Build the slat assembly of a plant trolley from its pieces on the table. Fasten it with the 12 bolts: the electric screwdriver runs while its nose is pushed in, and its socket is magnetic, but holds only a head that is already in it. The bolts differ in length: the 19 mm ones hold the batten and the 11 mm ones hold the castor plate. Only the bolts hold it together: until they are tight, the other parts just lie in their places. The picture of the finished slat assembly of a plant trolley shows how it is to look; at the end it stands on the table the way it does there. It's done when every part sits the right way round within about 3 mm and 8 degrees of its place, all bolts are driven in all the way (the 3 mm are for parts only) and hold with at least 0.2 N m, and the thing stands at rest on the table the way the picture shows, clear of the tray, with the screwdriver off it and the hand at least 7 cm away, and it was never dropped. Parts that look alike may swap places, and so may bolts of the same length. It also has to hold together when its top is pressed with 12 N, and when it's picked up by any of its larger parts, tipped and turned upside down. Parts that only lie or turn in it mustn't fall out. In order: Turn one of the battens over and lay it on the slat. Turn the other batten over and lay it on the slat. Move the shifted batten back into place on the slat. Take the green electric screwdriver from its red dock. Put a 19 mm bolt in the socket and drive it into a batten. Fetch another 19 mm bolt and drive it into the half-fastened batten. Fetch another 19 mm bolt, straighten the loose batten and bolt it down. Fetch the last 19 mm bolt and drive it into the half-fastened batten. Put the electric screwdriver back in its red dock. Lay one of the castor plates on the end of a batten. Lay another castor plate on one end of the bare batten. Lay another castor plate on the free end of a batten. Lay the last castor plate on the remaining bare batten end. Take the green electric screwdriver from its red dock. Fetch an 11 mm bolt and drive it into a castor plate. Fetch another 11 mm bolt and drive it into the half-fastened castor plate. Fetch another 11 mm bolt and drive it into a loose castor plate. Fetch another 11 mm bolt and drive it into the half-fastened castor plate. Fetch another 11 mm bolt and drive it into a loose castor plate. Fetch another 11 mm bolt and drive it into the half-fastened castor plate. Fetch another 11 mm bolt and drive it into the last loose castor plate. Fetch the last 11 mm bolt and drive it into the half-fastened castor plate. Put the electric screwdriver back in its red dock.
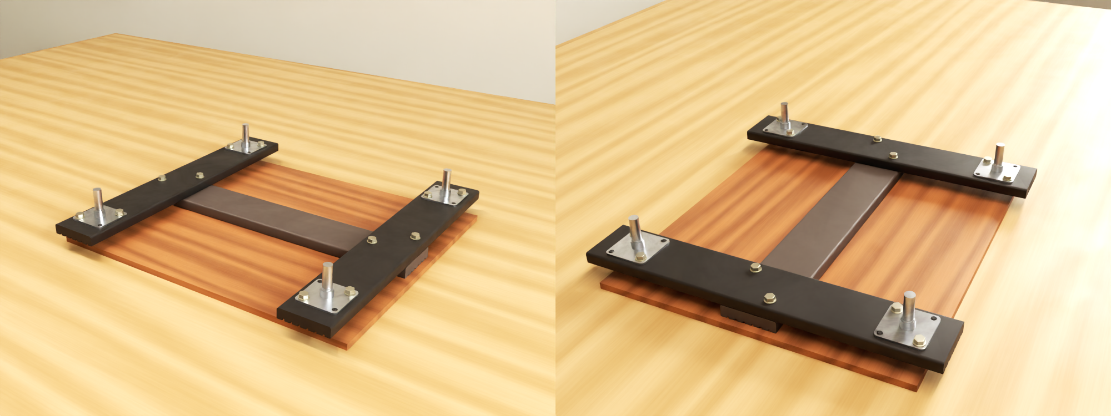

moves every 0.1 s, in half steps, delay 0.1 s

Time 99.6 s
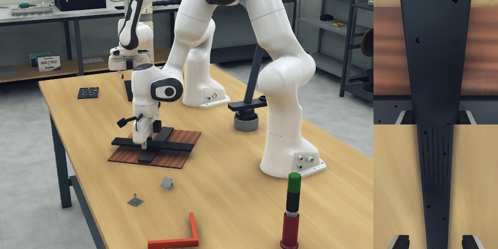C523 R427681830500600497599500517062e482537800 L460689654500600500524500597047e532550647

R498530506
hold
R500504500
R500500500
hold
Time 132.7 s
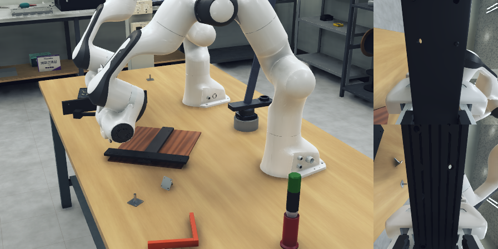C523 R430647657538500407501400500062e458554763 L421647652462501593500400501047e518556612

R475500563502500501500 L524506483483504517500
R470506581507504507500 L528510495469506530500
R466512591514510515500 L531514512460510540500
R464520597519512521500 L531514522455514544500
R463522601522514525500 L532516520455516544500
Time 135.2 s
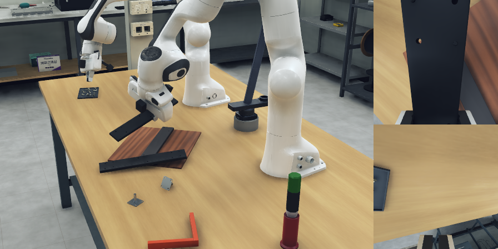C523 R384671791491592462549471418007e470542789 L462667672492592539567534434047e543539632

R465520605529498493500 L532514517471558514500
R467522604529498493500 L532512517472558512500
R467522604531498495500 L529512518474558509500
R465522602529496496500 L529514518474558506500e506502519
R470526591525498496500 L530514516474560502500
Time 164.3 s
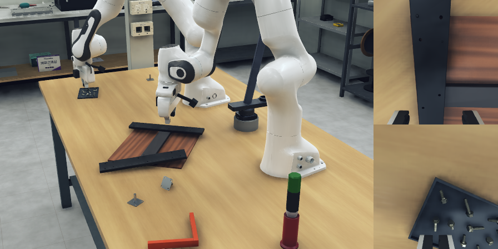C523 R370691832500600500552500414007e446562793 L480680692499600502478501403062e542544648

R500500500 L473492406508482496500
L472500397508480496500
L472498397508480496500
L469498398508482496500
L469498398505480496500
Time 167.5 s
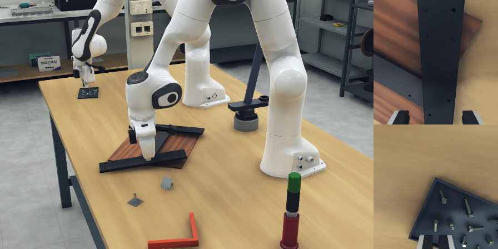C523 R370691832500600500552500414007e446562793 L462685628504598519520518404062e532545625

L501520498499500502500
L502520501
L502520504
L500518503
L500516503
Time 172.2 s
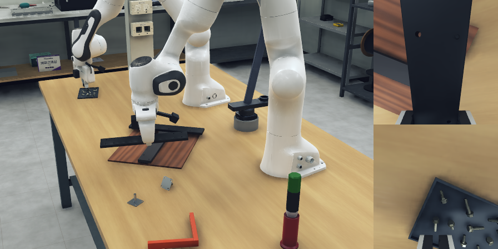C523 R370691832500600500552500414007e446562793 L464672635503599513507513401047e541540626

L513484555489530505500
L514530556489530505500
L514564549490526503500
L511570540492522504500e449528538
L508566527495514504500
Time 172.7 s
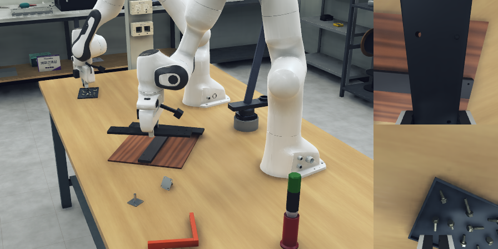C523 R370691832500600500552500414007e446562793 L467676649501600502481503402047e543539630

L504556515498508503500
L502542504499504502500
L502528501
L500514500
hold
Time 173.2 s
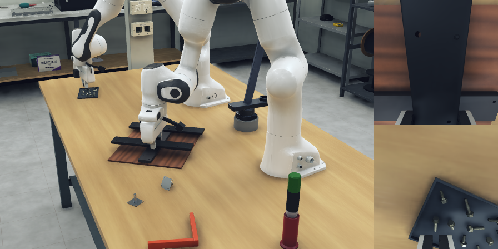C523 R370691832500600500552500414007e446562793 L468688652500600500475500403047e533546636

hold
hold
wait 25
L497500493
L494500484
L493502468
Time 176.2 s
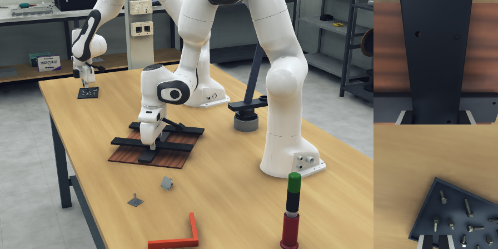C523 R370691832500600500552500414007e446562793 L468688651500600500475500403047e532546636

L489504456503500500500
L486504446
L486504446
L489504456
L493504468
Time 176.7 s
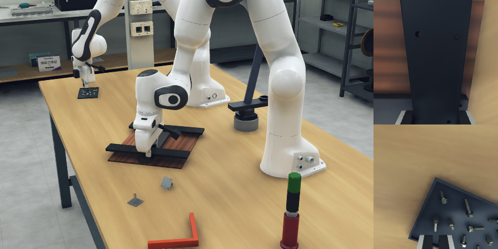C523 R370691832500600500552500414007e446562793 L465689639500600501475501403047e530547630

L495500482
hold
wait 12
L500500500
L500502500
L500510500
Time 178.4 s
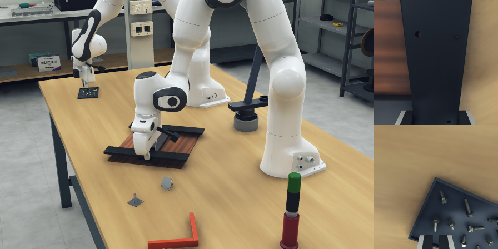C523 R370691832500600500552500414007e446562793 L464690635500600501475501403047e529547628

L500514500
hold
hold
hold
hold
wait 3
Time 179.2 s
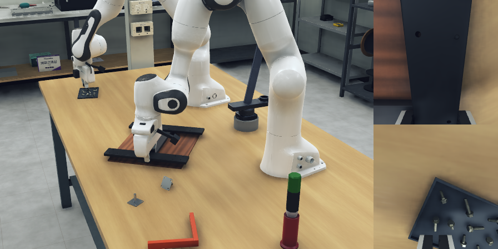C523 R370691832500600500552500414007e446562793 L464692635500600501475501403047e527548629

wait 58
L500502500500500500515
hold
hold
hold
L500496500
L500484500
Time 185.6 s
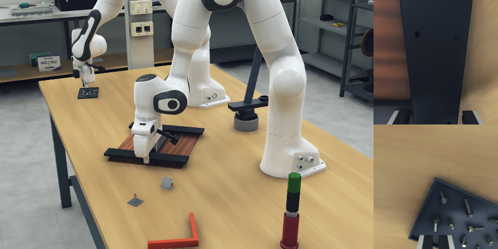C523 R370691832500600500552500414007e446562793 L464692635500600501475501403062e527548629

L500468500
L500448500
L507436493501492498500
L521432473501476498500
L539436452500458500500
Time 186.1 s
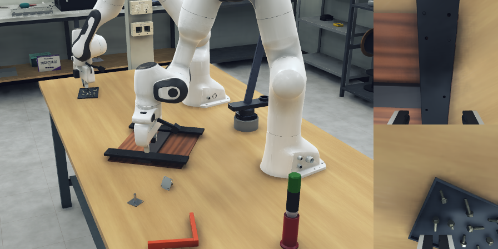C523 R370691832500600500552500414007e446562793 L465680634500600502480502402062e536542627

L553440435498444499500
L559444426500438497500
L561446423501436498500
L560448425501434498500
L560446425500434497500
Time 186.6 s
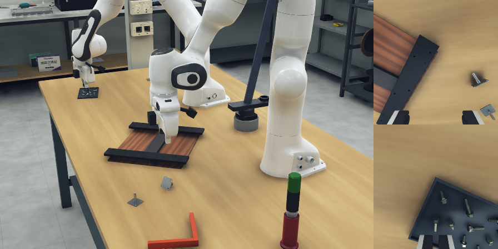C523 R370691832500600500552500414007e446562793 L480664616499600502534502406062e560533619

L560446425500434497488
L560446425500434497500
L563450424500434497500
L562452422500434497500
L562456422500432497500
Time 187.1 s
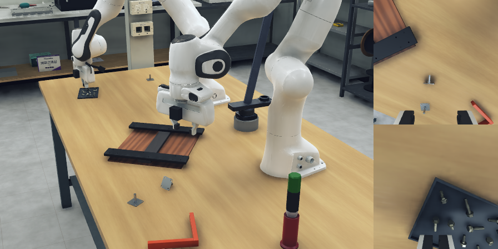C523 R370691832500600500552500414007e446562793 L496650596499600502583502444050e589533618

L564460423500432497500e562518548
L564462423498432499500
L564466423498432499500
L562472422500432497500
L562478422500432497500
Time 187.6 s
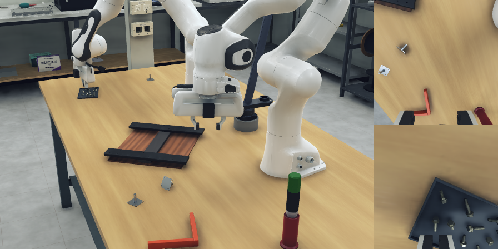C523 R370691832500600500552500414007e446562793 L513640575499600502600501504050e605537629

L563480420498432496500
L563482420497432498500
L563486420498430499500
L562490422500430497500
L562492422500432497500
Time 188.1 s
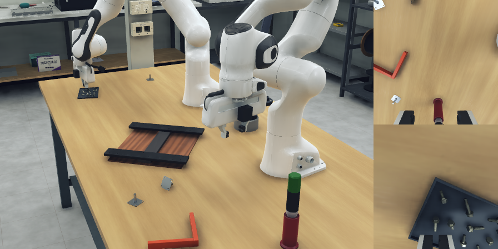C523 R370691832500600500552500414007e446562793 L530635554499600501577500564050e603538637

L562496422498432499500
L562500422498432499500
L564502423500432497500
L565500421500432497500
L564500423497432498500
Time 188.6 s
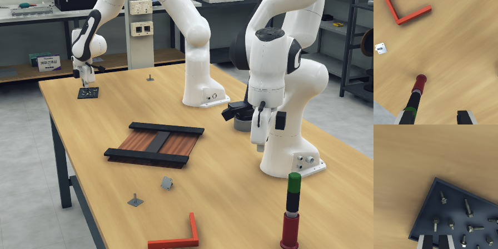C523 R370691832500600500552500414007e446562793 L547635533499600501523499597050e593534633

L561502423497434498500
L558502428498438499500
L550502440498448499500
L534502458498464499500
L518502474498480499500
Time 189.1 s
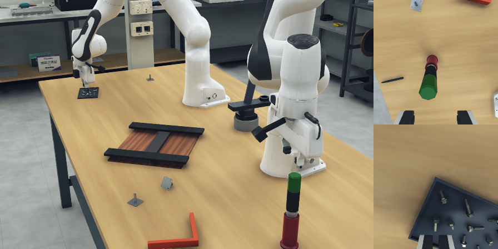C523 R370691832500600500552500414007e446562793 L562635516499600500468499595050e585532622

L506500487498492499500
L502500497
hold
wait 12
L500502500500496500500
L500510500500490500500
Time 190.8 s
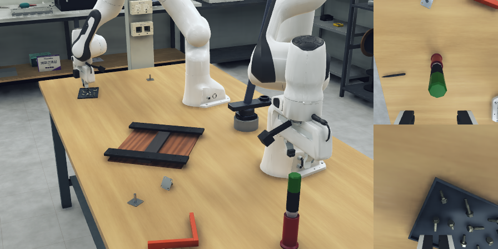C523 R370691832500600500552500414007e446562793 L563635513500600500463500593050e583532619

L497522500500482500500
L494536501500468500500
L493542503500462500500
L496540502500468500500
L497530500499478502500
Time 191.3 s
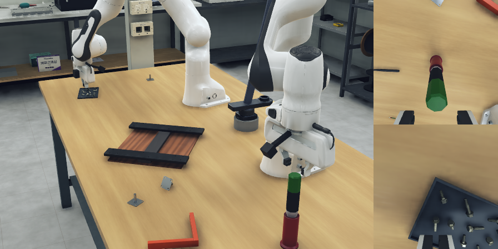C523 R370691832500600500552500414007e446562793 L562642514500600500443500582050e581532615

L499526502499488502500
L499522502
L500520500500500500500
L500518500
L500520500
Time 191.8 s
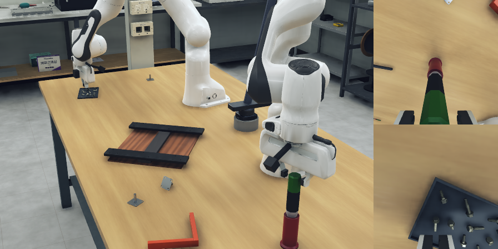C523 R370691832500600500552500414007e446562793 L562649514500600500434500575050e579532611

L500520500
L500518500
L500514500
L500510500
L501502498500500500460
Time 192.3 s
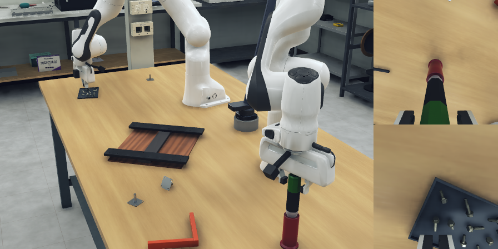C523 R370691832500600500552500414007e446562793 L562654514500600500434500575050e577533607

L500500500500500500460
L500500500500500500460
L500500500500500500463
hold
hold
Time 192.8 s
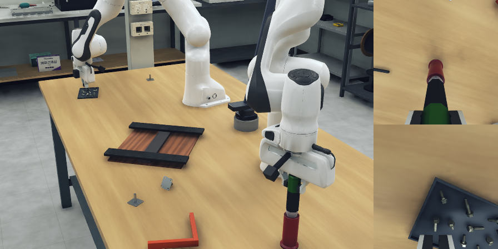C523 R370691832500600500552500414007e446562793 L562654514500600500434500575030e577533606

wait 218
R500502500
R500512500500504500500
R502522501500508500500
R502522501500506500500
hold
hold
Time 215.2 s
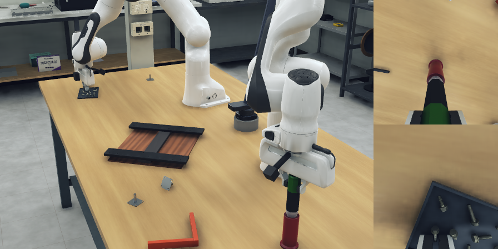C523 R370695832500600500548500413007e444564793 L562654514500600500434500575030e577533606

hold
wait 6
R500502500
R500504500
hold
R500502500
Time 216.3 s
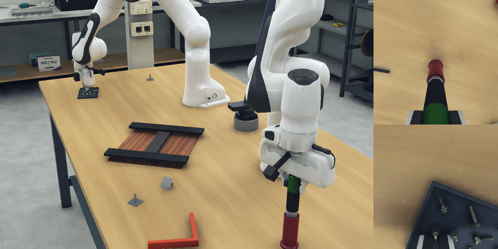C523 R370695832500600500549500413007e444564793 L562654514500600500434500575030e577533607

hold
R500502500
hold
R500502500500500500497
hold
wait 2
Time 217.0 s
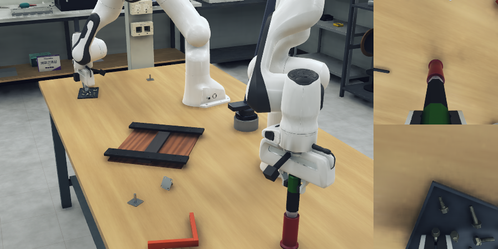C523 R370696832500600500549500413003e444564793 L562654514500600500434500575030e577533607

R502502501500500500497
hold
hold
R500502500500500500504
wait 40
R500496500 L500494500
R500486500 L500484500
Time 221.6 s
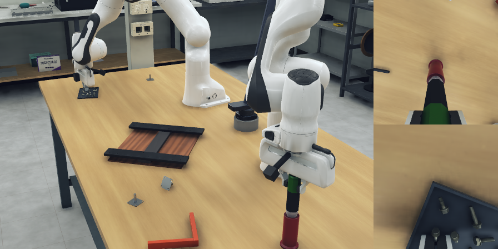C523 R370696832500600500549500413003e444564793 L562654514500600500434500575030e577533607

R500464500 L500464500
R500442500 L498442499
R504430491497504500500 L500428497
R511430474490512500500 L501422498
R522442447482520502500 L500420500
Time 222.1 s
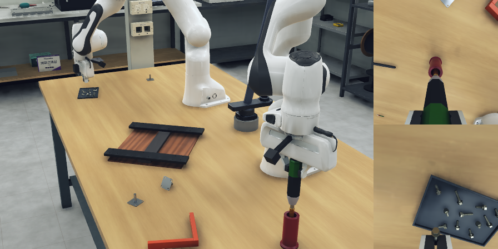C523 R371683831499600498546499411003e450557792 L562642514499600500434500575030e581532614

R533464421473530503500 L497420500
R542482402467536501500 L485434511500502500500e507502542
R542486398464538499500 L460454533500504500500
R544484399463536496500 L438472554501506498500
R544486399463534496500 L425482565501510498500
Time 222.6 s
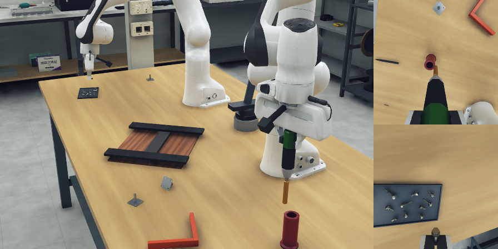C523 R381675808492596473518475405003e462546791 L556625519499600499435500576030e584532626

R546486400461534492500 L420486569500510500500
R546486400462534488500 L418486572500510500500
R546484400462532485500 L418486572502510501500
R544484399461528480500 L419488570502510501500
R543484401460526474500 L419486570502510501500
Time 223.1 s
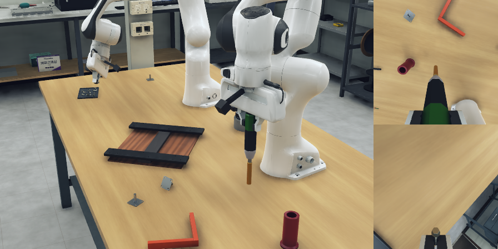C523 R393671781487583445484444419003e472540789 L535622538500600499442500582030e589534638

R546484400460524470500 L419486570502510501500
R547484398461520468500 L420486569502510501500
R547484401462518464500 L419486570502510501500
R544482402464514458500 L420486573502510501500
R544482402464510453500 L421486574500510500500
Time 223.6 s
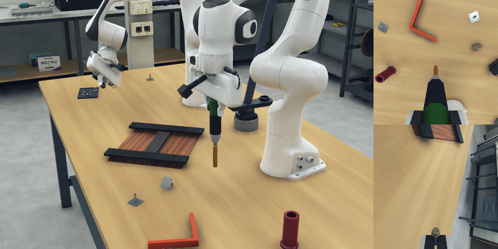C523 R406666755495561421450430449003e476538787 L513619557500600500450500586030e592536642

R546484400464506450500 L424486574500508500500e496500502
R546486400466504447500 L424486576502508501500
R546484400469500444500 L426486578502508501500
R547482401472496442500 L429486580502508501500
R549482402474492440500 L431486581502506501500
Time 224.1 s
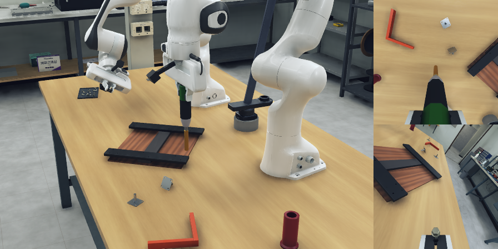C523 R418662728515533407417452470003e471541783 L493616578501600500456501590030e591536642

R549482402475488441500 L433484582500506503500
R545482407477486445500 L436484585502506501500
R540484418481486450500 L436486587502506501500
R531490439486488461500 L438488588
R519494459491492474500 L440486590502504501500
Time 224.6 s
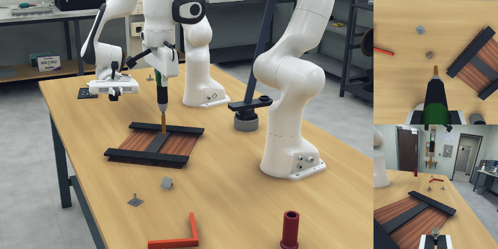C523 R430657704535503406407492465003e461548778 L476612601500600500461500592030e588534639

R510496478495496487500 L443486592502504501500e470496494
L445488593
L446488594502502501500
L449488594502504501500
L452486596
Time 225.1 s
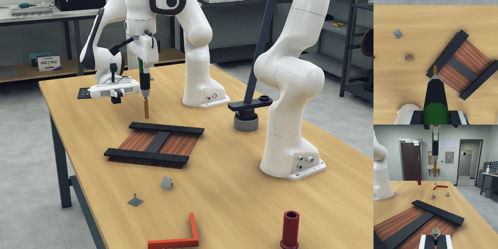C523 R432657700537497407407499463003e458551776 L462609626500600500463500593030e580533637

R498500499 L454486597
L456486598
L458488598
L460488599
L462488600
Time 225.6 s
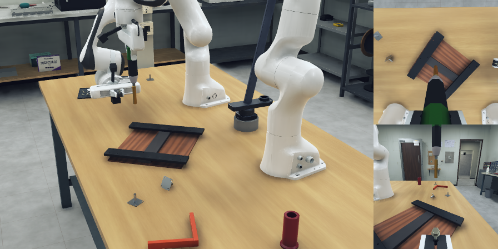C523 R432657700537497407407499463003e458551776 L450606652500600500463500593030e568533632

L462488600502500501500
L462488600
L462488600
L460486599500500500500
L460488599
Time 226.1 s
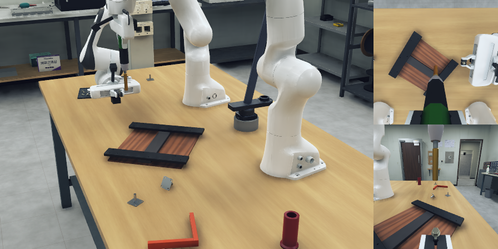C523 R432657700537497407407499463003e458551776 L440603679500600500463500593030e548537625

L461492597
L467504582
L478520556502500501500e450534512
L487530530
L495528511
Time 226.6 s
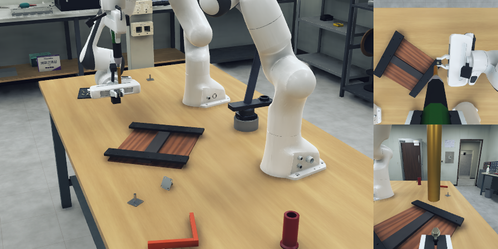C523 R432657700537497407407499463003e458551776 L431605700500600499462501593030e527548628

L500518503
hold
hold
hold
hold
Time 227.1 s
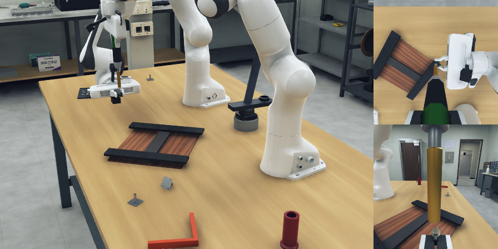C523 R432657700537497407407499463003e458551776 L431608700500600500462500593030e526549627

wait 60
L500500500
L500508497
L498514496
L498514496
L500510500
L500506500
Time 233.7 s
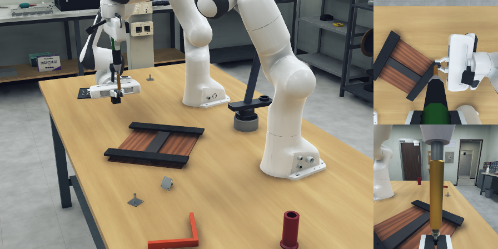C523 R432657700537497407407499463003e458551776 L431611700500600500462500593030e526549627

L499504502
L498502503
L498502503
L498502503
L499502504
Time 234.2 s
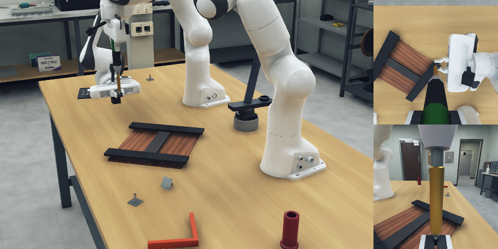C523 R432657700537497407407499463003e457551776 L430612700500600500462500593030e525550627

hold
hold
hold
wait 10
R501498498503498500500
R500498500506500502500 L500502500
